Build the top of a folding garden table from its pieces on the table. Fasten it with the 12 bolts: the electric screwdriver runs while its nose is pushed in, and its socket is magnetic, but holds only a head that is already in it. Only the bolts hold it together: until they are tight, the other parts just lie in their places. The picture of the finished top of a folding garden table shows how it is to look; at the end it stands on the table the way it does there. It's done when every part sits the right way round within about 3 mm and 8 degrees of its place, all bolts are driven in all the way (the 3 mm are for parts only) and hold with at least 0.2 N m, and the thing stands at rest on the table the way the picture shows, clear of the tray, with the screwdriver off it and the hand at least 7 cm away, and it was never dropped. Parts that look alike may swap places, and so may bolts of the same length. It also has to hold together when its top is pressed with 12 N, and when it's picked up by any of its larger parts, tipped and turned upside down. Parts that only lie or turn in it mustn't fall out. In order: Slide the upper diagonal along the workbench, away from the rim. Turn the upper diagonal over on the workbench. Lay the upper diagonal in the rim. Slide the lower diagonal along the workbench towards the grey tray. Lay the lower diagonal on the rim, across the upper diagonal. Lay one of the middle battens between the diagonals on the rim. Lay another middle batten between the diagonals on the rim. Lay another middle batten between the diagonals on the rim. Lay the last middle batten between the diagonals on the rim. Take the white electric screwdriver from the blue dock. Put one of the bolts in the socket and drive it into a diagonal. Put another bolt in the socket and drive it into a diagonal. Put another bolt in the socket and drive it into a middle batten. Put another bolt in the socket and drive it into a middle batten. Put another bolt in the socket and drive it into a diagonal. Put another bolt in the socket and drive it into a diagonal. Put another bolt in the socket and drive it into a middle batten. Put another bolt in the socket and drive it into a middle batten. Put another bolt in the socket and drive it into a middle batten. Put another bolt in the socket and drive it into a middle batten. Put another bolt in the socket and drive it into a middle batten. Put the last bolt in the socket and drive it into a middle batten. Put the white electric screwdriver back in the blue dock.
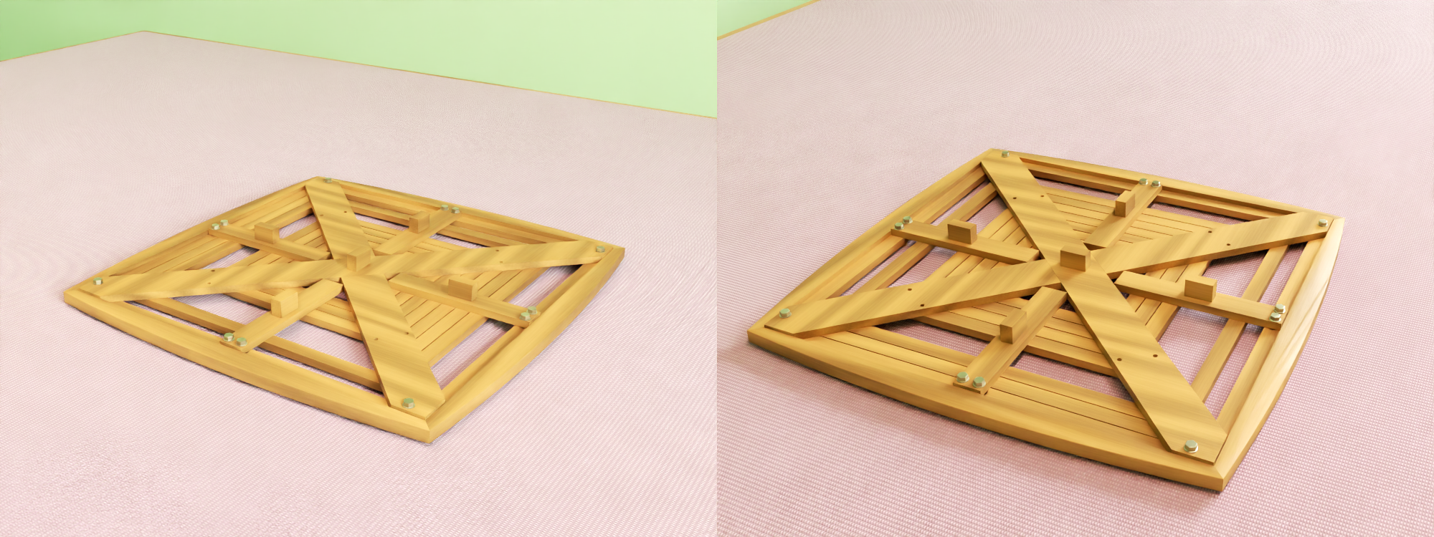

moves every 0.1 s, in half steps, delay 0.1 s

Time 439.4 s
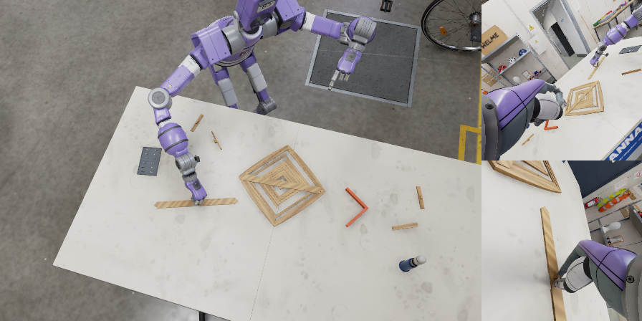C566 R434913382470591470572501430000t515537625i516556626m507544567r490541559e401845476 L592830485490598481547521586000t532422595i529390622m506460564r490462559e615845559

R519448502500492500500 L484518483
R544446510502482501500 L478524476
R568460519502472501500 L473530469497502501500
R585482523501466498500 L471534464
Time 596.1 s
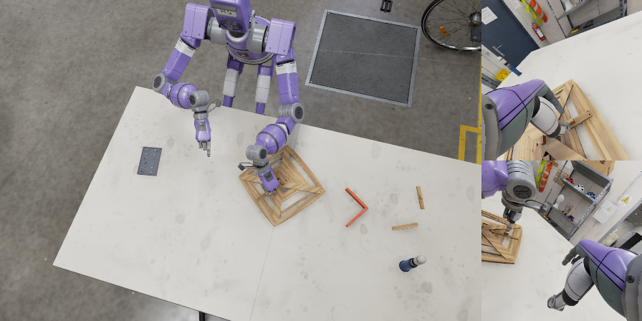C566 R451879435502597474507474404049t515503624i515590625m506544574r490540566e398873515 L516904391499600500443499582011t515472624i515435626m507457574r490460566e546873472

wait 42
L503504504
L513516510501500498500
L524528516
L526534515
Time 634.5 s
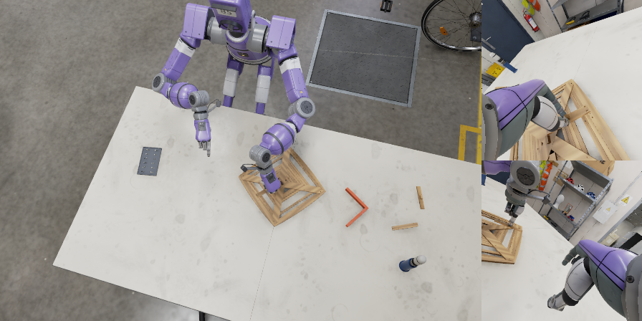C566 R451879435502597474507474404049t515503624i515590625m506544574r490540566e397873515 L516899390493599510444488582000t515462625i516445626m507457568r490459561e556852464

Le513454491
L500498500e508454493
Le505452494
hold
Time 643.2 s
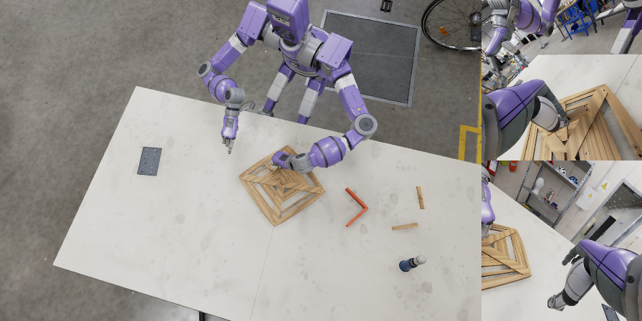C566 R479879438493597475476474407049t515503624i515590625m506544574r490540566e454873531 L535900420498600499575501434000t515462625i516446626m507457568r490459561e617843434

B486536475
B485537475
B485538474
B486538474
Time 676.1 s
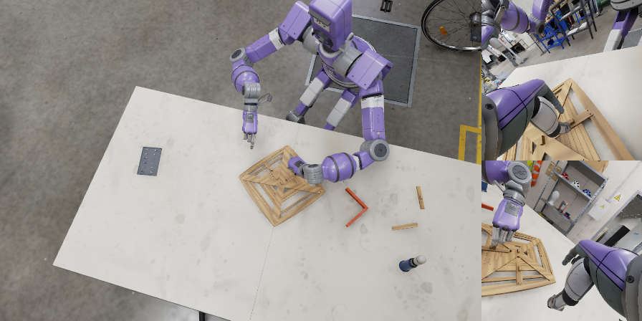C566 R501879443497597474491474404049t515503624i515590625m506544574r490540566e490870545 L552906414500600500554500416012t515472625i515435625m507457574r490460566e628866420

Le480544524
hold
hold
hold
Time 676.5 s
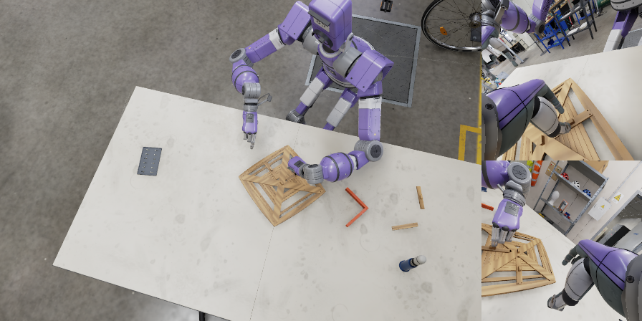C566 R501879443497597474491474404049t515503624i515590625m506544574r490540566e490870545 L552906414500600500555500416012t515472625i515435625m507457574r490460566e626872423

hold
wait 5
Re512514494
Re524532487
Re531540482
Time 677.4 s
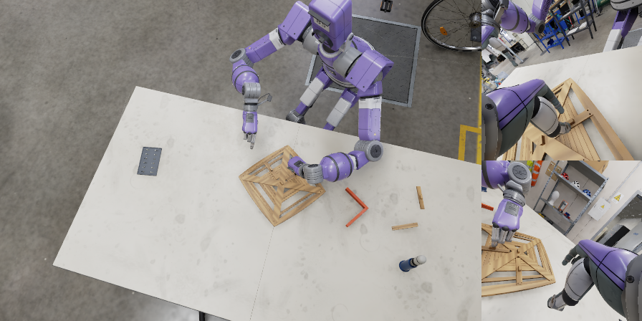C566 R501879443497596474491474404049t515503624i515590625m506544574r490540566e491871545 L552906414500600499554499416012t515472625i515435625m507457574r490460566e626872423

Re526532483
hold
hold
hold
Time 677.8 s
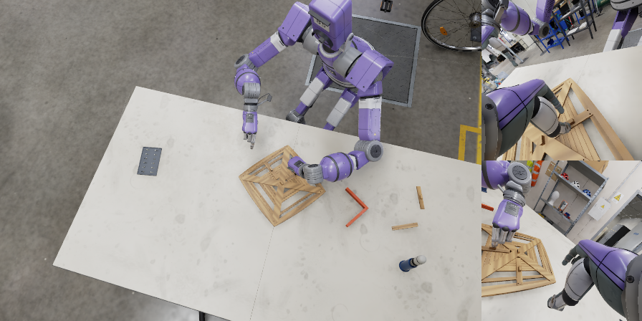C566 R501879443497597474491474404049t515503624i515590625m506544574r490540566e495877542 L552906414500600499554499416012t515472625i515435625m507457574r490460566e626872423

hold
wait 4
R499500502 L503500499500498500500
R495496511500502500500 L514500493500490500500
R491494523500504500500 L529498485500482500500
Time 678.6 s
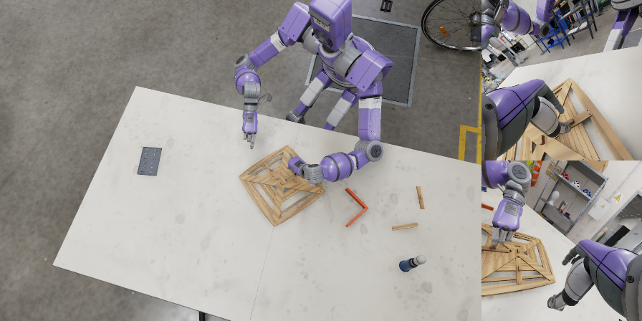C566 R500879444497596474491474404049t515503624i515590625m506544574r490540566e495877543 L553906414500600500557499418012t515472625i515435625m507457574r490460566e627872423

R485490535500508500500 L546500478500472500500
R479488543500508500500 L555502473500466500500
R475484552500510500500 L561502469500462500500
R472482558501512498500 L561502469500462500500
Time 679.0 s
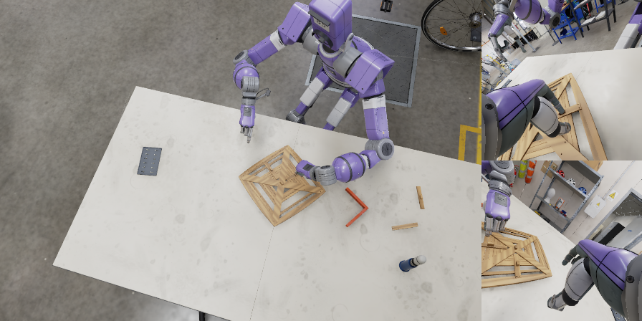C566 R496876452496596474485473405049t515503624i515590625m506544574r490540566e493876550 L563906409500600499574499433012t515472625i515435625m507457574r490460566e641870424

R471482561501512498500 L563500470500462500500
R472484564500510500500 L563500470500462500500
R472484564500510500500 L562498472500462500500
R472482564502512501500 L564500473500460500500
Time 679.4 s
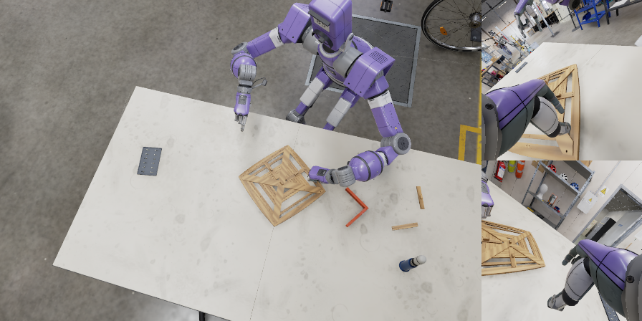C566 R491873464494596474478473406049t515503624i515590625m506544574r490540566e492875559 L575906403500600499588499453012t515472625i515435625m507457574r490460566e654867427

R472482564503512499500 L564500473500460500500e570464525
R473484562501512498500 L563502470500462500500
R473486560500512500500 L561502469500462500500
R474486559500512500500 L561500469500462500500
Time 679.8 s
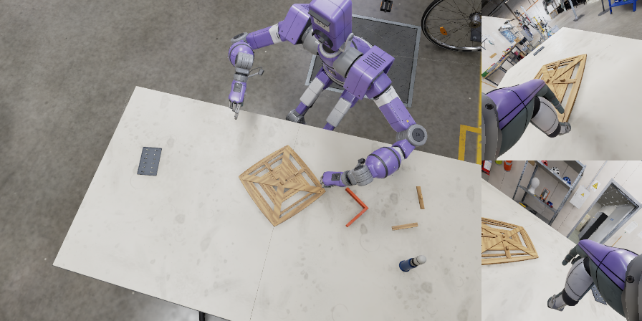C566 R485869477492596475470473408049t515503624i515590625m506544574r490540566e491871572 L588906397500600500598500479012t515472625i515435625m507457574r490460566e668859432

R474486559502512501500 L562500472500462500500
R473486560502512501500 L565500471501462498500
R472484560500512500500 L564500468501462498500
R471482561500512500500 L565500467501460498500
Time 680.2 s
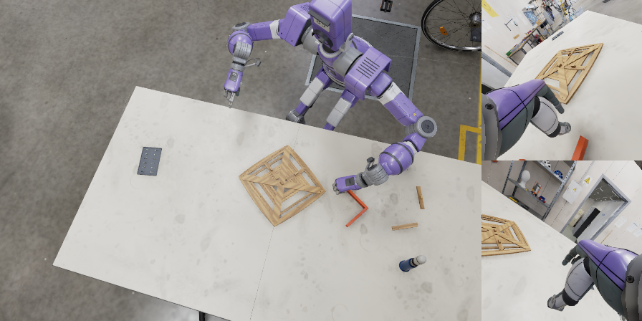C566 R480866490490596476462473411049t515503624i515590625m506544574r490540566e492867585 L601905391500600500600500507012t515472625i515435625m507457574r490460566e678855439

R471482561503510499500 L566500469499460497500
R471484561503510499500e521482550 L566502469499462497500
R471484561500512500500 L565502467500462500500
R473486562500512500500 L563502466500462500500
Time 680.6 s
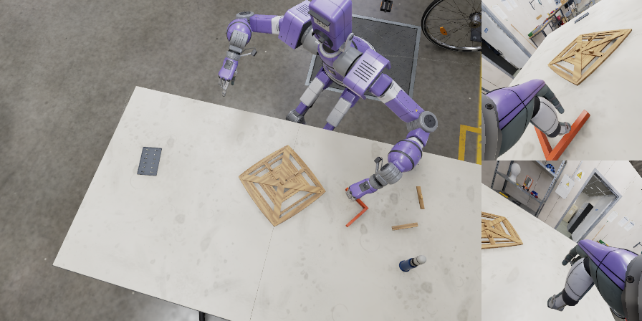C566 R473862504488596476454473415049t515503624i515590625m506544574r490540566e497862599 L616905383500600500593500538012t515472625i515435625m507457574r490460566e683861448

R473486562502512501500 L565502467501460498500
R473486562502512501500 L564500468501460498500
R476486555500512500500 L563500470498462499500
R479486550501510498500 L563502470498462499500
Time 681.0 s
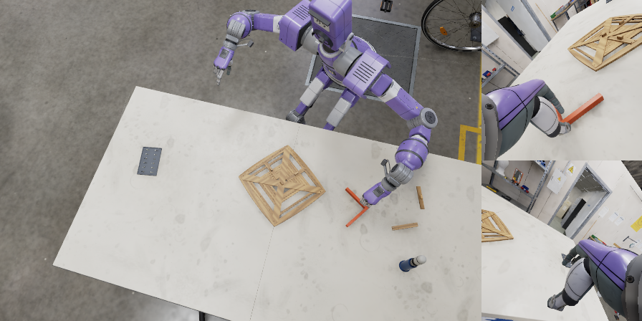C566 R468859517486596477447473419049t515503624i515590625m506544574r490540566e503865604 L630905376500600500578500562012t515472625i515435625m507457574r490460566e685863454

R482488538503508499500 L563502470501462498500
R487492527502506501500 L564500468501460498500
R493496514 L563500470498460499500
L565502471498460499500
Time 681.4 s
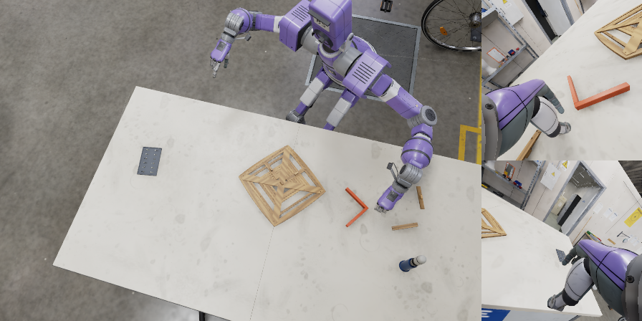C566 R465857523485596478444473421049t515503624i515590625m506544574r490540566e505866604 L643906370500600500557500582012t515472625i515435625m507457574r490460566e686865456

L563500470500462500500
L564498468501462498500
L561498469501462498500
L561498469498462499500
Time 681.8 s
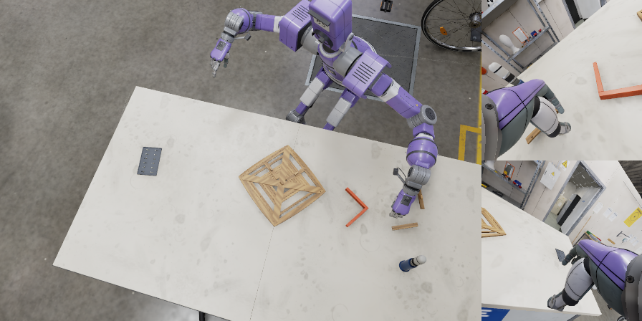C566 R465857523485596478444474421049t515503624i515590625m506544574r490540566e504866604 L656905364500600501533499594012t515472625i515435625m507457574r490460566e686865456

L561498469498460499500
L561498469498462499500
L561498469501462498500
L558500470501464498500
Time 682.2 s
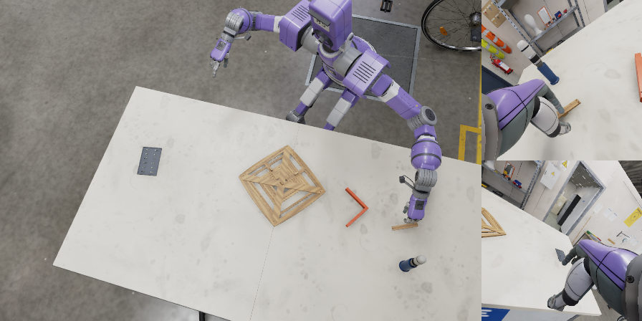C566 R465857523485596478444474421049t515503624i515590625m506544574r490540566e504866604 L669905358500600501506499600012t515472625i515435625m507457574r490460566e685864454

L551498476498468499500
L537498482498476499500
L522500491
L506500496501496498500
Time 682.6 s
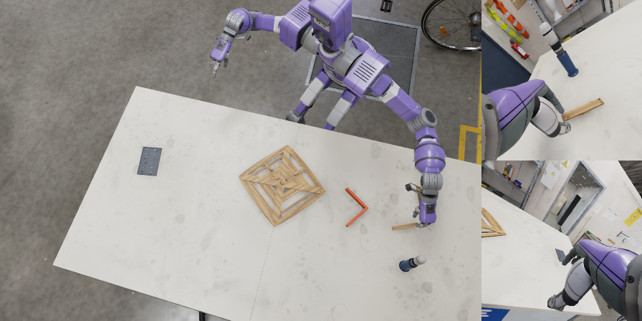C566 R465857523485596478444474421049t515503624i515590625m506544574r490540566e504866604 L677905354500600500488500599012t515472625i515435625m507457574r490460566e684863451

L500500500
hold
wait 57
L496502498
L479508492
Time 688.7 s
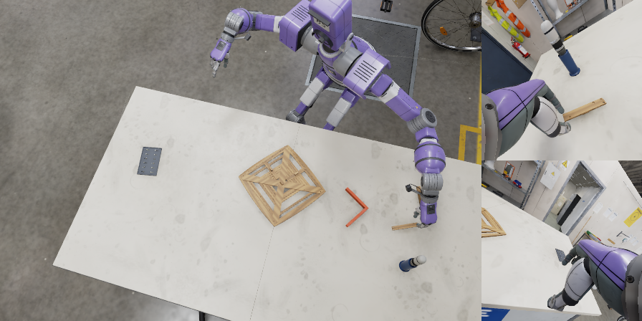C566 R465857523485596478444474421049t515503624i515590625m506544574r490540566e504866604 L677905354500600501488499599012t515472625i515435625m507457574r490460566e684863451

L462512486500502500500
L453518482498504499500
L457522484
L473526492499502502500e494498490
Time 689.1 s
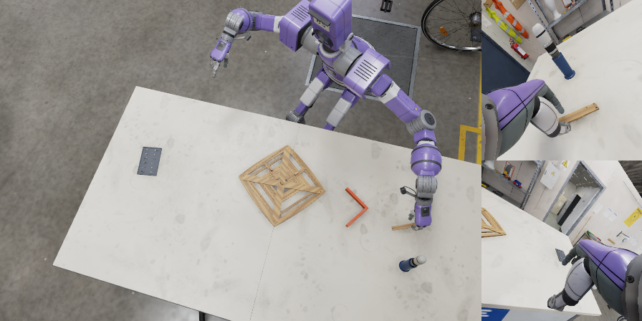C566 R465857523485596479444474421049t515503624i515590625m506544574r490540566e504866604 L669908351501600500489500599012t515472625i515435625m507457574r490460566e682863448

L491526496
L502522496
L502514492
L501508489
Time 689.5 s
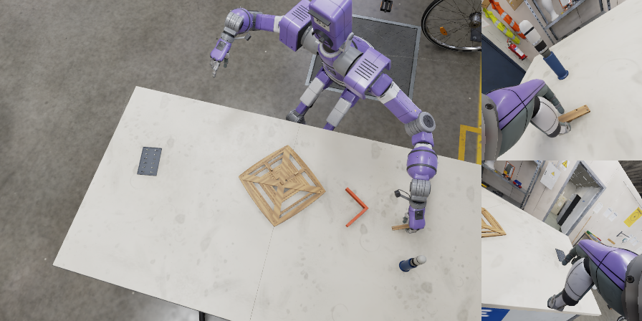C566 R465857523485596479444474421049t515503624i515590625m506544574r490540566e504866605 L667912350500600500490500599012t515472625i515435625m507457574r490460566e681863447

L502502487
L504500487
L507500486
L515500487
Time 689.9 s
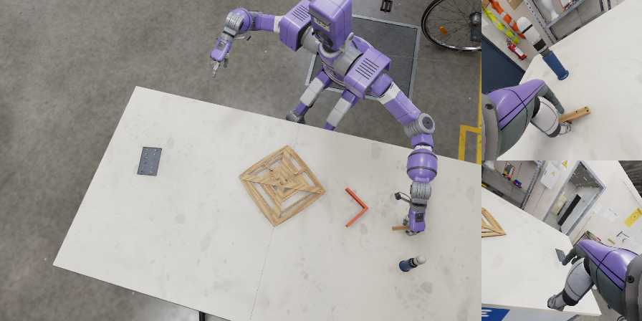C566 R465857523485596478444474421049t515503624i515590625m506544574r490540566e505866605 L668913347500600500490500599012t515472625i515435625m507457574r490460566e680861444

L521500492
L521500492
L516500490
L509500486
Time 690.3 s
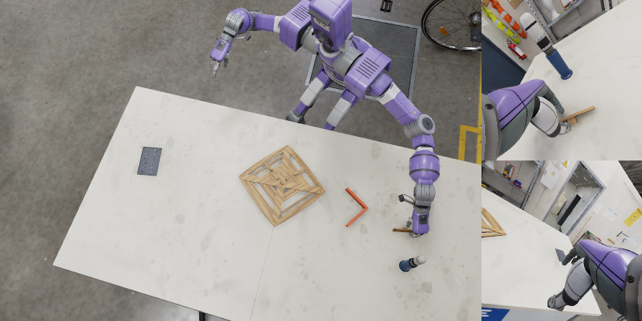C566 R465857523485596478444474421049t515503624i515590625m506544574r490540566e505866604 L671914345500600500490500599012t515472625i515435625m507457574r490460566e679861443

L505500485
L503502484
L501500485
L500494487
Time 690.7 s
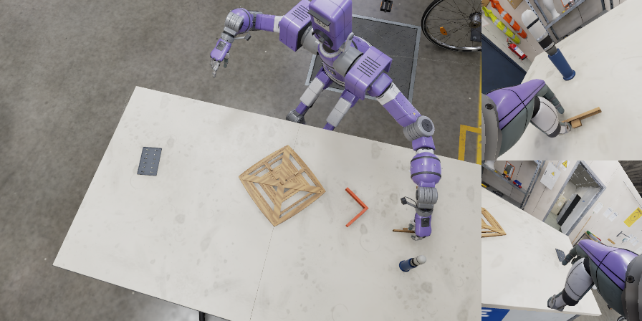C566 R465857523485596478444474421049t515503624i515590625m506544574r490540566e505866604 L673914342500600500490500599012t515472625i515435625m507457574r490460566e677859439

L500488491
L496484500
L490482506
L483486512
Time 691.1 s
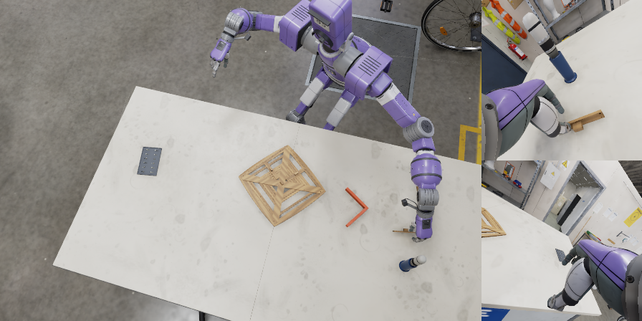C566 R465857523485596478444474421049t515503624i515590625m506544574r490540566e505866604 L672911340500600500490500599012t515472625i515435625m507457574r490460566e677858439

L480492515
L486498511
hold
hold
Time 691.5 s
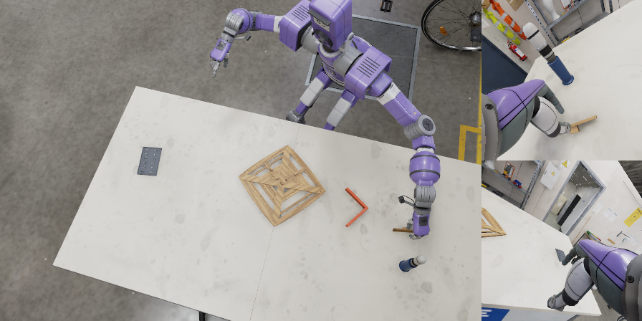C566 R465857523485596478444474421049t515503624i515590625m506544574r490540566e504866604 L669910343500600500490500599012t515472625i515435625m507457574r490460566e678859441

hold
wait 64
L502500501500502500500
L507502503500510500500
L514504507500520500500
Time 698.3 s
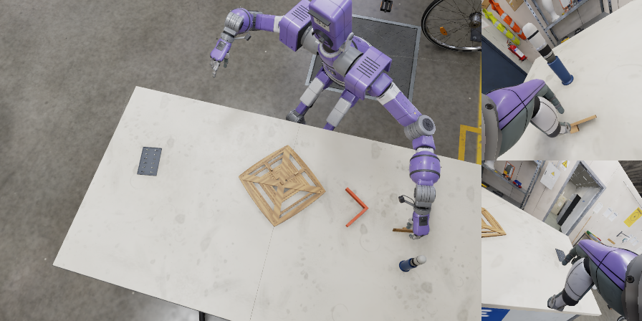C566 R465857523485596478444474421049t515503624i515590625m506544574r490540566e505866605 L670910343500600500493500600012t515472625i515435625m507457574r490460566e679859441

L516506508500524500500
L514510507500522500500
L508516502500514500500
L503520499
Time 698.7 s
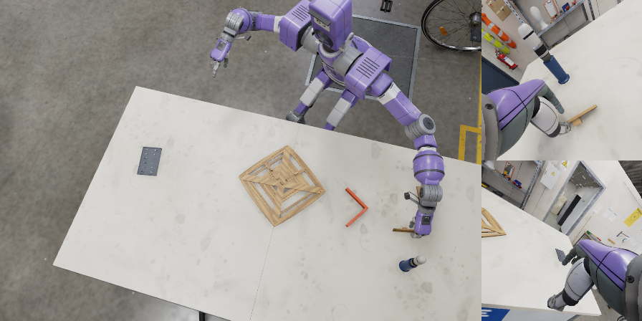C566 R465857523485596478444474421049t515503624i515590625m506544574r490540566e505866604 L672912344500600500507500600012t515472625i515435625m507457574r490460566e679860442

L499514493
L499508488
L497500483
L498500486
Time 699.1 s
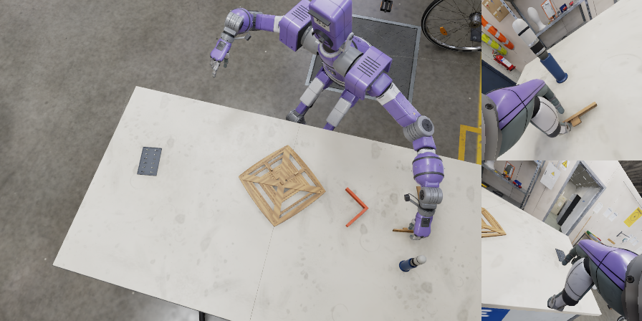C566 R465857523485596478444474421049t515503624i515590625m506544574r490540566e505866604 L672914342500600500508500600012t515472625i515435625m507457574r490460566e677859440

L498498486
L498498486
L500494487
L498490490
